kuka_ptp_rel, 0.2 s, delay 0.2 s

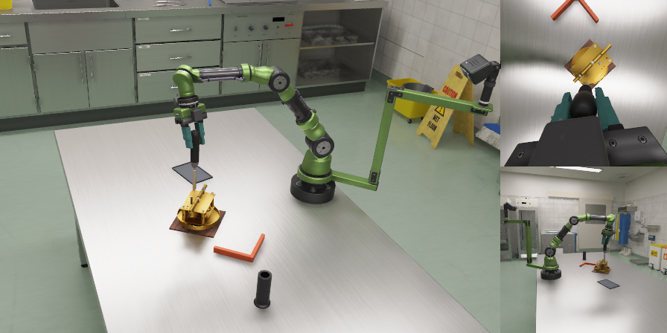R joints 55 32 3 60 -27 119 -155, 321 -345 276, 12 25 -96, 89 -46 -1, 38. Camera 1715 333 1079, -82 -28 -50, -36 93 7

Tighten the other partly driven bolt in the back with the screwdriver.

PTP_REL {A1 0.08, A2 0.13, A3 -0.02, A4 -0.25, A5 -0.12, A6 0.21, A7 -0.18}
GRIP(0.0)
